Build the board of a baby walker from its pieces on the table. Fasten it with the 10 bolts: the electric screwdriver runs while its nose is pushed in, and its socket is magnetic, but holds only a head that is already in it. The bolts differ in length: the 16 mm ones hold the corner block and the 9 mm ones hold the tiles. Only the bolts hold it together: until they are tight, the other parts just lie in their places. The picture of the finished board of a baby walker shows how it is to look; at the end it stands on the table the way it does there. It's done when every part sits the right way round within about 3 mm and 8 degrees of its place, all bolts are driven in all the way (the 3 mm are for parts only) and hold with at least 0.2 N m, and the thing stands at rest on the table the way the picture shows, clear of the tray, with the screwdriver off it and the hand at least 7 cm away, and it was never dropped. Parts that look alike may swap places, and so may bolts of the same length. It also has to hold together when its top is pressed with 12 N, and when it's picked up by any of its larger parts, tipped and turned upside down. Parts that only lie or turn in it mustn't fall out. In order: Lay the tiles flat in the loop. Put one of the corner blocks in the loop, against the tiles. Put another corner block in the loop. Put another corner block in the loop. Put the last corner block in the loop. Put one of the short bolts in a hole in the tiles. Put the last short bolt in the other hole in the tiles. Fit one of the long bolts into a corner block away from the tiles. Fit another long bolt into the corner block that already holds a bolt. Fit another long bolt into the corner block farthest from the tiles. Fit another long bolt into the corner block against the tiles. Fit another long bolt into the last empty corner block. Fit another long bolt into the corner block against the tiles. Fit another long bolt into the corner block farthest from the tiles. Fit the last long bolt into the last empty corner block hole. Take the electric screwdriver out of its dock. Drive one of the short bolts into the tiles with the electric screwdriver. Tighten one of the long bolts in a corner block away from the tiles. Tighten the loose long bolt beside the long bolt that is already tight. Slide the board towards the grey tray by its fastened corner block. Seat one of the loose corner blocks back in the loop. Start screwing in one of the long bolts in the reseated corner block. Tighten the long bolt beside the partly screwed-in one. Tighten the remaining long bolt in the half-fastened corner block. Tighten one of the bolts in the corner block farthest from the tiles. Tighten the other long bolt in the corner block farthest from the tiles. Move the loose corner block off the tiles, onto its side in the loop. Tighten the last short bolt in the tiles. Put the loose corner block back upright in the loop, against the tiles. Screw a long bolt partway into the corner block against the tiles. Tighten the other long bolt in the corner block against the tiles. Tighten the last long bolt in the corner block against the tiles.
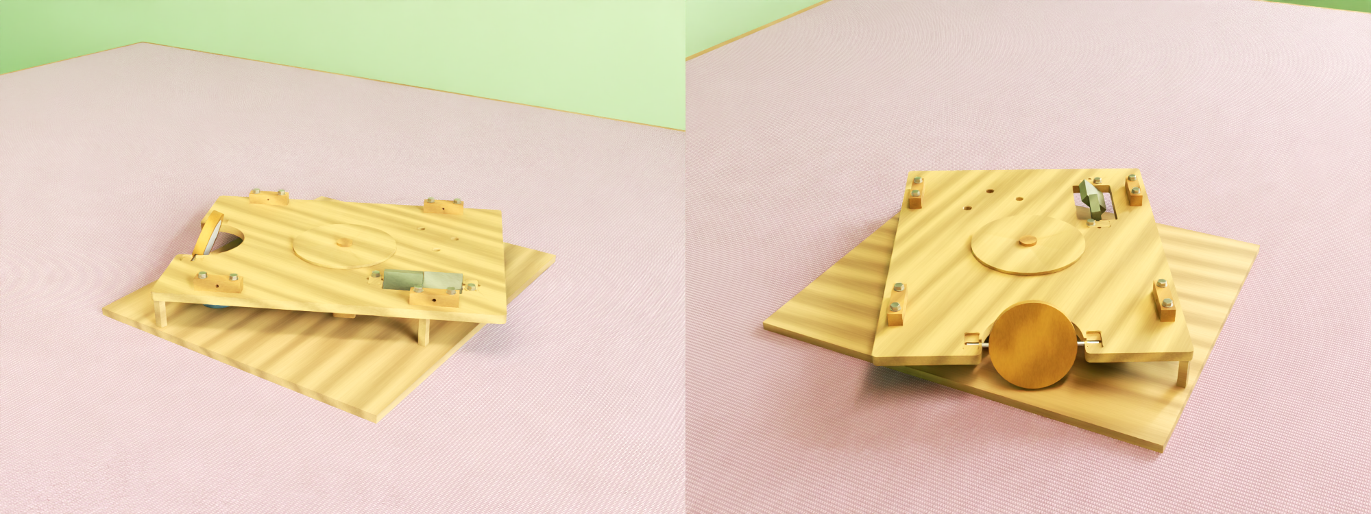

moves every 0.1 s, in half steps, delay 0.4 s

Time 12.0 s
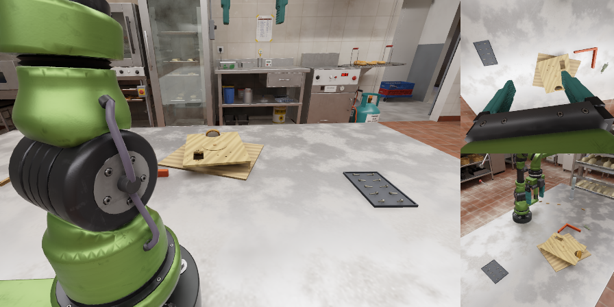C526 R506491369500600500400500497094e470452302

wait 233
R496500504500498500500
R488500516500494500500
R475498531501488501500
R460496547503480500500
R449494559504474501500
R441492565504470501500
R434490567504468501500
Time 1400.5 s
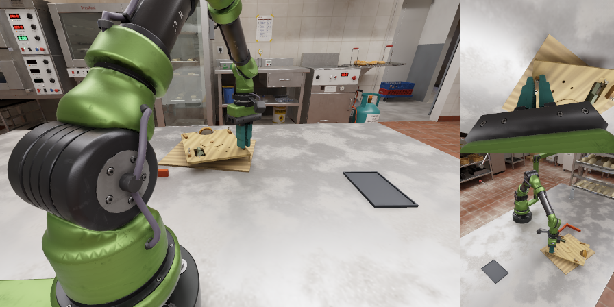C526 R505571403500600500417500444008e484473339

hold
hold
hold
hold
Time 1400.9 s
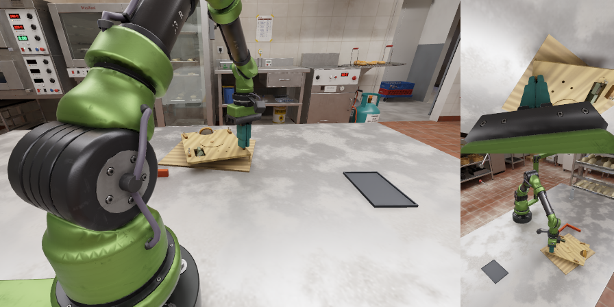C526 R505571403500600500417500444005e484473339

hold
hold
hold
hold
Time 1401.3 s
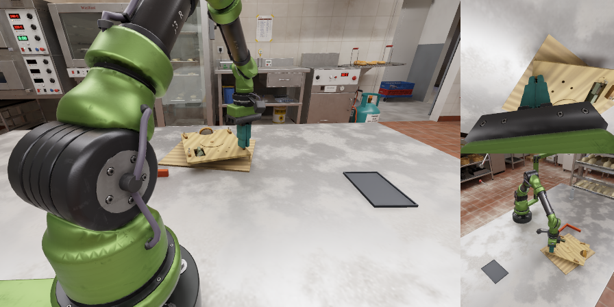C526 R505571403500600500417500444005e484472339

hold
hold
hold
hold
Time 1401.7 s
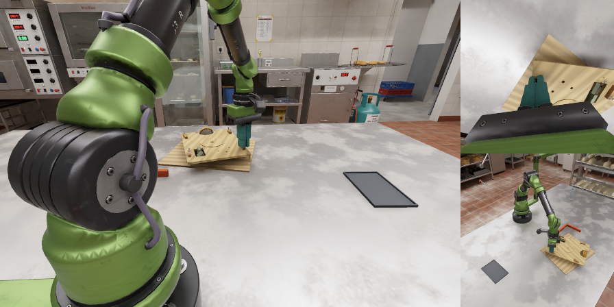C526 R505571403500600500417500444005e484472339

hold
hold
hold
hold
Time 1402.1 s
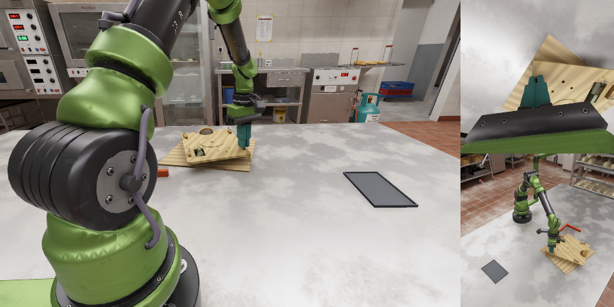C526 R505571403500600500417500444005e484472339

hold
hold
hold
hold
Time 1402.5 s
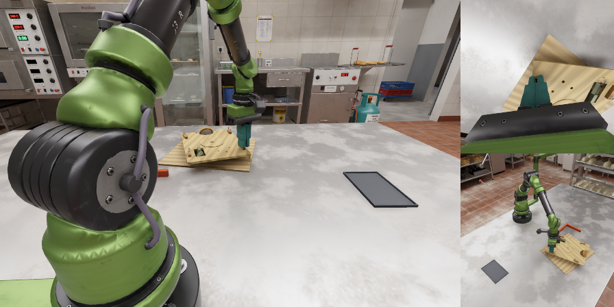C526 R505571403500600500417500444005e484472339

R500500500500504500500
R500500500500512500500
R500500500500518500500
R500500500500520500500
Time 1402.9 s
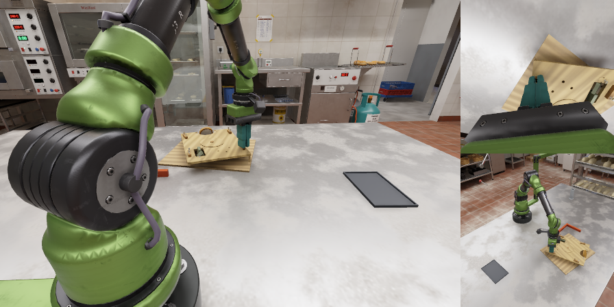C526 R505571403500600500417500444005e484472339

R500500500500520500500
R500500500500520500500
R500500500500520500500
R500500500500518500500
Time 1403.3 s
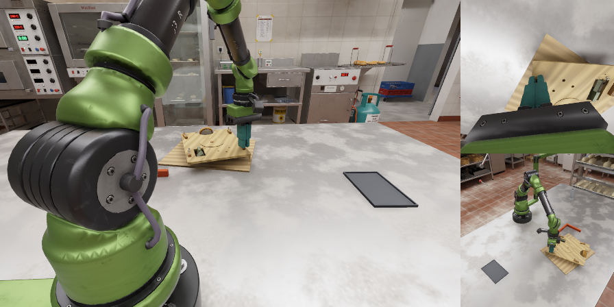C526 R505571403500600500413500451005e484472340

R500500500500518500500
R500500500500520500500
R500500500500520500500
R500500500500520500500
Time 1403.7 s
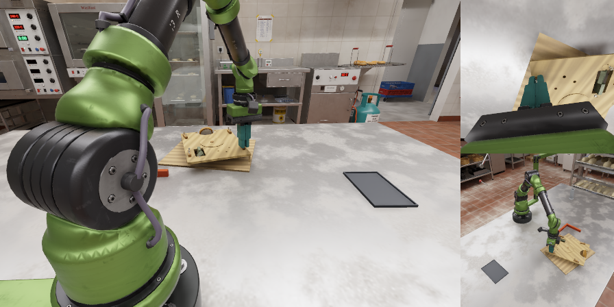C526 R505571403500600500406500465004e483472340

R500500500500520500500
R500500500500520500500
R500500500500520500500
R500500500500520500500
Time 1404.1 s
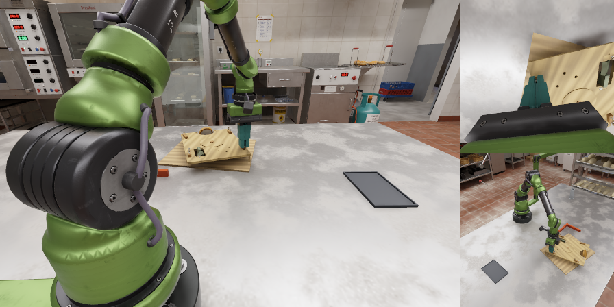C526 R505571403500600500402500478005e482472340

R500500500500520500500
R500500500500520500500
R500500500500520500500
R500500500500520500500
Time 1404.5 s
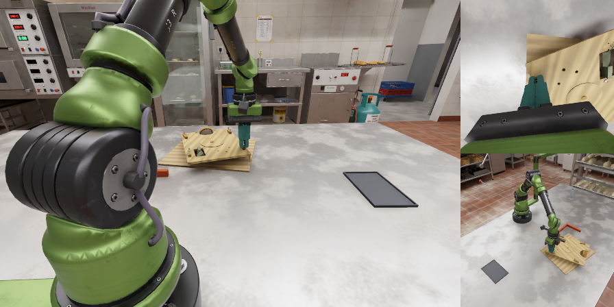C526 R505571403500600500400500493004e481472341

R500500500500520500500
R500500500500520500500
R500500500500520500500
R500500500500520500500
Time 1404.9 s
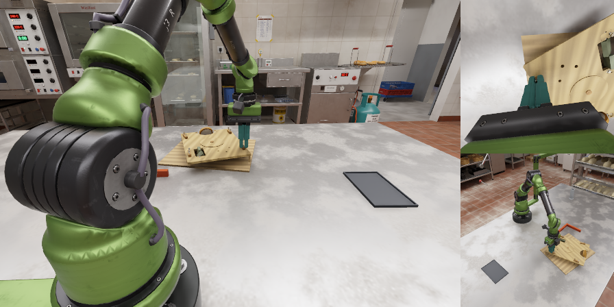C526 R505571403500600500400500507005e480472341

R500500500500516500500
hold
hold
hold
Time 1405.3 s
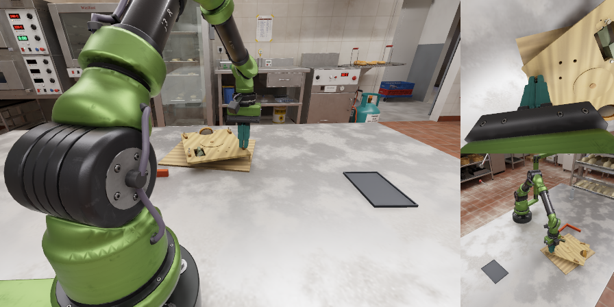C526 R505571403500600500402500522005e479472341

hold
R500500500500500500514
R500500500500500500507
hold
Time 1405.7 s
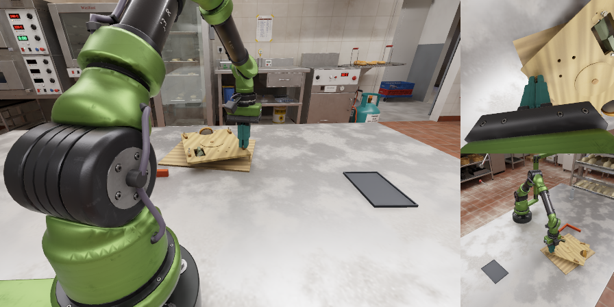C526 R505571403500600500404500529005e478473342

hold
hold
hold
hold
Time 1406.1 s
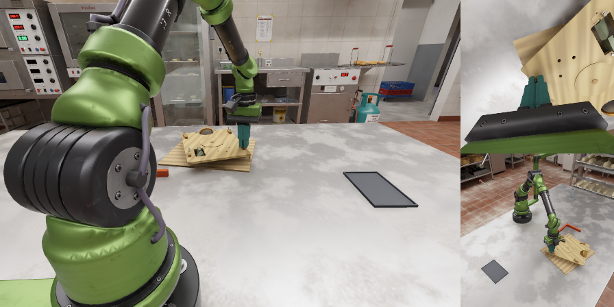C526 R505571403500600500404500529009e478473342

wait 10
R500500500500490500500
R500500500500466500500
R500500500500446500500
R500500500500438500500
R501500499500438500500
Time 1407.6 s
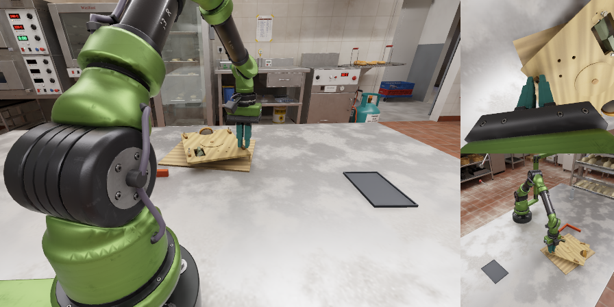C526 R505571403500600500404500529012e478473342

R500500500500438500500
R500500500500446500500
R499500499500470500500
hold
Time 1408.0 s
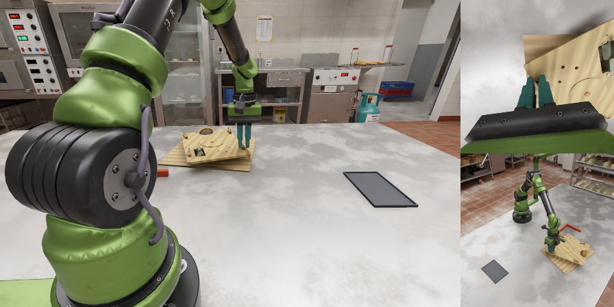C526 R505571402500600500400500495012e481472341

hold
hold
hold
hold
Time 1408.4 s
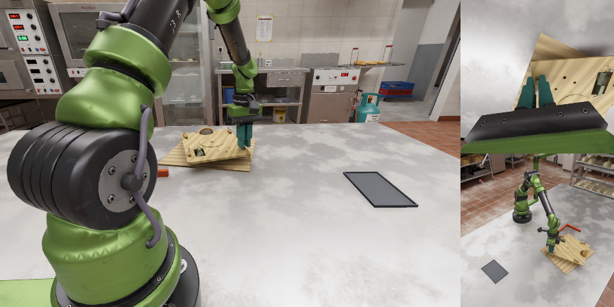C526 R505571402500600500408500460012e483472340

hold
hold
hold
hold
R500500500500500500488
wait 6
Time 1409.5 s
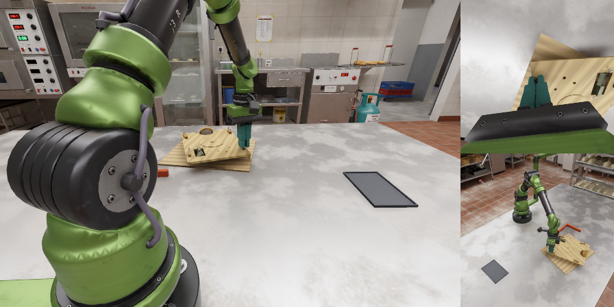C526 R505571402500600500408500460005e483472340

hold
hold
hold
hold
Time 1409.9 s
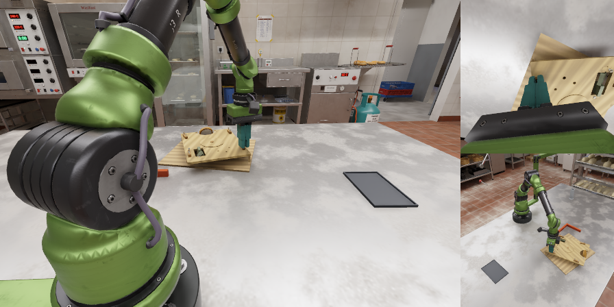C526 R505571402500600500408500461005e483472340

hold
R500500500
hold
hold
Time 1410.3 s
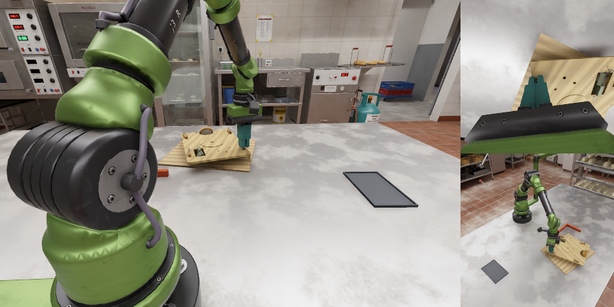C526 R505571402500600500408500461004e483472340

hold
hold
hold
hold
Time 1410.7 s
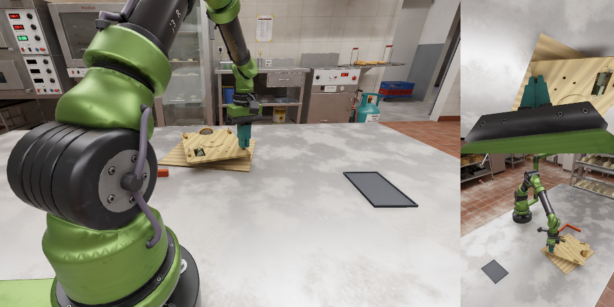C526 R505571402500600500408500461004e483472340

hold
hold
hold
hold
